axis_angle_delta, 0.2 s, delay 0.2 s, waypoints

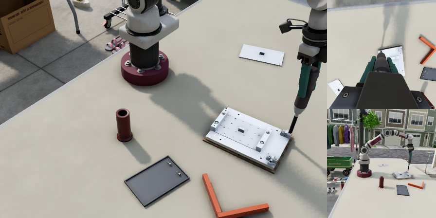R 548 17 205, 14 -3 -99, -17 -98 0, 33. Camera 716 -785 821, -45 57 -69, 77 63 1

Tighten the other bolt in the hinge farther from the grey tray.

position: 0.1 -0.1 -0.3; rotation: 0.37 0.04 -0.93 0.6; gripper: 0.0
